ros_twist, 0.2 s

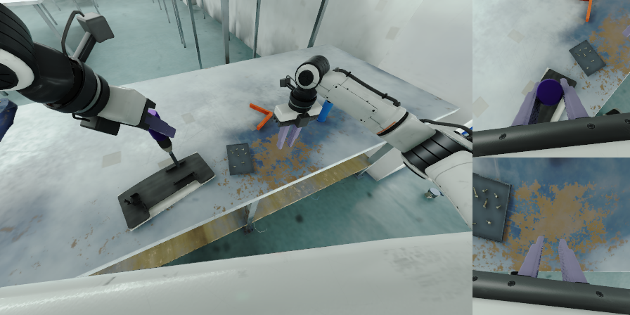R 508 -228 80, 0 0 -100, 17 -99 0, 30. L 443 145 250, 46 -20 -86, -38 -92 0, 37. Base. Head -6 54. Camera 143 -8 524, 58 -6 -81, -10 -99 0

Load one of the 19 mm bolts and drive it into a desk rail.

right_twist: {linear: {x: -0.015, y: -0.025, z: 0.000}, angular: {x: 0.00, y: 0.01, z: -0.03}}
right_gripper: {position: 0.030}
left_twist: {linear: {x: 0.008, y: -0.025, z: 0.001}, angular: {x: 0.00, y: 0.00, z: -0.03}}
left_gripper: {position: 0.001}
cmd_vel: {linear: {x: 0.000, y: 0.000}, angular: {z: 0.53}}
head: {pan: 0.00, tilt: 0.00}
